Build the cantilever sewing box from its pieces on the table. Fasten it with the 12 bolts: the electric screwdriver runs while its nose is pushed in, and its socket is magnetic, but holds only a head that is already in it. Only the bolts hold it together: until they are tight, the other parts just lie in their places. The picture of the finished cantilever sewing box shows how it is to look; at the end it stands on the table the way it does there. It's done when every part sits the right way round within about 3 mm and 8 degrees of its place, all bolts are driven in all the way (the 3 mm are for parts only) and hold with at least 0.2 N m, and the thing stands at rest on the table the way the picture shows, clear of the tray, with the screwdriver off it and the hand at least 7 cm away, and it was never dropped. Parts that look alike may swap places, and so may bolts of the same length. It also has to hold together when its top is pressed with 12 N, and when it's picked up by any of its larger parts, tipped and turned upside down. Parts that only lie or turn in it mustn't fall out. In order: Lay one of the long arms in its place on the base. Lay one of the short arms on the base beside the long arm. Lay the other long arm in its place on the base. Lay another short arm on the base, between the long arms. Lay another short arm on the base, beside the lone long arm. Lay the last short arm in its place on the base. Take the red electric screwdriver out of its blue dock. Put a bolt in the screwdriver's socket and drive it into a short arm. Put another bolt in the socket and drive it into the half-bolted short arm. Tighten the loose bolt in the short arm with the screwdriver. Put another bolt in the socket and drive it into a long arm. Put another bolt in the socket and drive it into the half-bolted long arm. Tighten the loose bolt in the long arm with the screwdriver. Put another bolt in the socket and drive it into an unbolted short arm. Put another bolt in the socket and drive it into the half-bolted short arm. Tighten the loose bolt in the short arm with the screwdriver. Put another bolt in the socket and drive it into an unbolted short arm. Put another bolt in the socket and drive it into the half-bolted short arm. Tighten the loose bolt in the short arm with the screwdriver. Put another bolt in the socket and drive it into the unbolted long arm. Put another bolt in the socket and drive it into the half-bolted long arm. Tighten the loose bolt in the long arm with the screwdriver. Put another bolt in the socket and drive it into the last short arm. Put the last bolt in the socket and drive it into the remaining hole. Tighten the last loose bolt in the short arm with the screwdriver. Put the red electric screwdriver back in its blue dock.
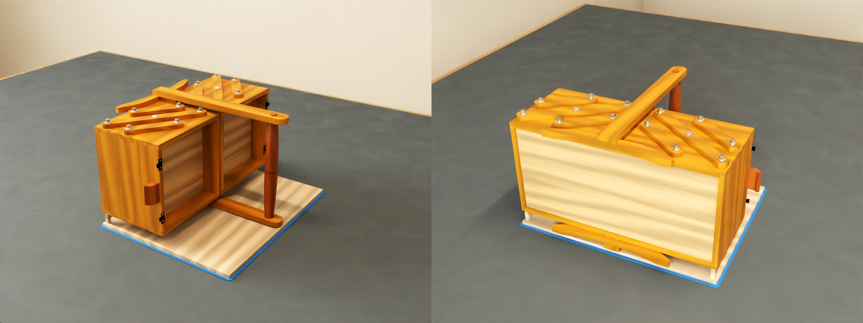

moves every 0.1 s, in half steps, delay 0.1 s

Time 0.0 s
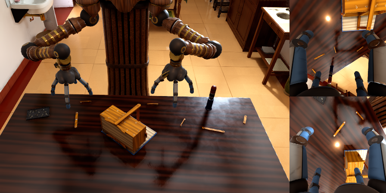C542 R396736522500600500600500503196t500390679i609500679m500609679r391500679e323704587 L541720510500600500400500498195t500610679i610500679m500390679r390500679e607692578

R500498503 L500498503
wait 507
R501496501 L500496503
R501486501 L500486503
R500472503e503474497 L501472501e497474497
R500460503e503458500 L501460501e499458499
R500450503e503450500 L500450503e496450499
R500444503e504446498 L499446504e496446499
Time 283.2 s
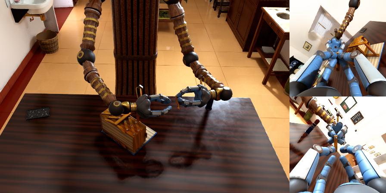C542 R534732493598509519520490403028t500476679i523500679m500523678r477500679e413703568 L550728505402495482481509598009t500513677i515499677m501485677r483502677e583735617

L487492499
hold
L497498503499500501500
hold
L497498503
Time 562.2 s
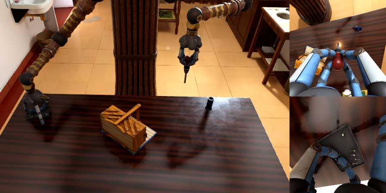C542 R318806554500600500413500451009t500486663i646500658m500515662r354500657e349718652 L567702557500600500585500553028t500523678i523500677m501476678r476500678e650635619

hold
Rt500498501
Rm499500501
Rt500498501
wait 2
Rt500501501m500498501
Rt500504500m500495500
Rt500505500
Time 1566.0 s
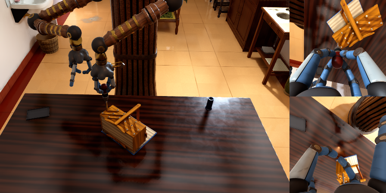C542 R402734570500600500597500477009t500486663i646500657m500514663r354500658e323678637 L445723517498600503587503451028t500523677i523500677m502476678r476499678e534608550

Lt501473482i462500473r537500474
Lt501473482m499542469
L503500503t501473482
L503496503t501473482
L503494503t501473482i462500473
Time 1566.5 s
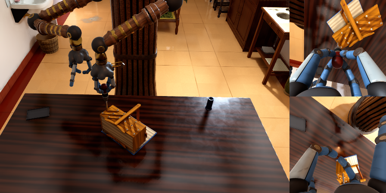C542 R402734570500600500597500477009t500486663i646500657m500514663r354500658e323678637 L445723517498600503587503451028t500523677i523500677m501476678r476499678e534608550

L503492503t501473482
L503488503t501473482m499542469
L503484503t501473482
L503482503t501473483
L503484503t501473482
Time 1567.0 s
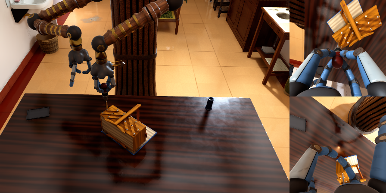C542 R402734569500600500597500477009t500486663i646500657m500514663r354500658e323678637 L445721517498600503587503451028t500523677i523500677m501476678r476499678e535607551

L503488503t502473482
Lt502473482
Lt502473482
Lt502473482
Lt502473482
Lt502473482
Lt502473482i462499472
Lt502473482
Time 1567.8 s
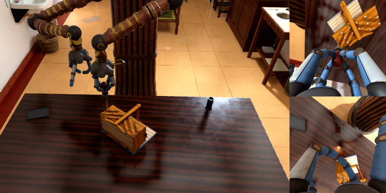C542 R402734570500600500597500477009t500486663i646500657m500514663r354500658e323678637 L445720518498600503587503451028t500523677i523500677m501476678r476499678e535606551

Lt502473482
Lt502473482
Lt502473482
Lt502473482
Lt502473482
Lt502473482
Lt502473482
Lt502473482
Lt502473482
Lt502473482m499542469
Lt502473482r537500474
Lt502473482
Lt502473482
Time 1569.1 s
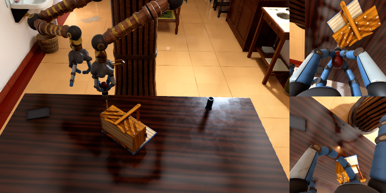C542 R402735570500600500597500477009t500486663i646500657m500514663r354500658e323678637 L445720518498600503587503451028t500523677i522499677m500476678r476500678e535606551

Lt502473482
Lt502473482
Lt502473482
Lt502473482
Lt502473482i462501472r538499474
Lt502473482
Lt502473483i462501473
Lt502473483
Lt502473483
Lt502473483
Lt502473482
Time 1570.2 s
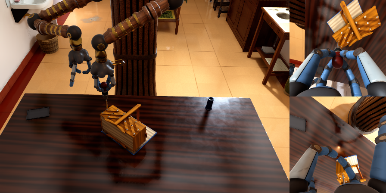C542 R402735570500600500597500477009t500486663i646500657m500514663r354500658e323678637 L445720518498600503587503451028t500523678i522499677m500476678r476500678e535606551

Lt502472482
Lt502472482
Lt502473482
Lt502473482
Lt502473482m500542469
Lt502472483
Lt502472483
Lt502472482
Lt502472482
Lt502472482
Lt502472482
Lt502472482
Lt502472482
Lt502472482
Lt502472482
Lt502472482
Lt502472482
Lt502472482
Lt502472482
Lt502472482
Lt502472482
Lt502472482
Lt502472482
Lt502472482
Lt502472482
Lt502472481
Lt502472481
Lt502472482
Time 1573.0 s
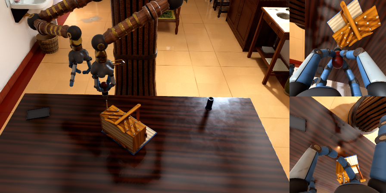C542 R402735570500600500597500477009t500486663i646500657m500514663r354500658e323678637 L445720518498600503587503451028t500523678i522500677m500476678r476500678e535606551

Lt502472482
Lt502472482
Lt502472482
Lt502472482
Lt502472482
Lt502472482
Lt502472482
Lt502472482
Lt502472482
Lt502472482
Lt502472482
Lt502472482
Lt502472482
Lt502472482
Lt502472482
Lt502472482
Lt502472482
Lt502472482
Lt502472482
Lt502472482
Lt502472482
Lt502472482
Lt502472482
Lt502472482
Lt502472482
Lt502472482
Lt502472482
Lt502472482
Lt502472482
Lt502472482
Lt502472482
Lt502472482
Lt502472482
Lt502472482
Lt502472482
Lt502472482
Lt502472482
Lt502472482
Lt502472482
Lt502472482
Lt502472482
Lt502472482
Lt502472482
Lt502472482
Lt502472482
Lt502472482
Lt502472482
Lt502472482
Lt502472482
Lt502472482
Lt502472482
Lt502472482
Lt502472482
Lt502472482
Lt502472482
Lt502472482
Lt502472482
L502484504t502472482r537498475
L502472504t502472482
L503476503t502472482
L503488503t502472482
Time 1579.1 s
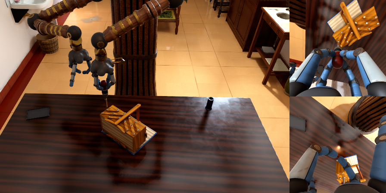C542 R402735570500600500597500477009t500486663i646500657m500514663r354500658e323678637 L445717518498600503587503451028t500523678i522500677m501476678r476499678e536604551

Lt502472482
Lt502472482
Lt502472482
Lt502472482
Lt502472482
Lt502472482
Lt502472482
Lt502472482
L501494501t502472482
L502482504t502472482
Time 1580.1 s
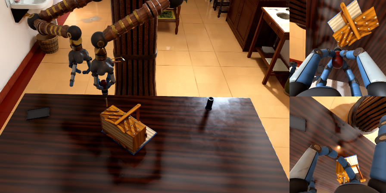C542 R402735570500600500597500477009t500486663i646500657m500514663r354500658e323678637 L445716518498600503587503451028t500523678i522500677m501476678r476499678e536604551

L502468504t502472482
L503454503t502472481r538499474
L503448503t502472481
L503448503t502472482e506494503
L501454501t502472482e511508497
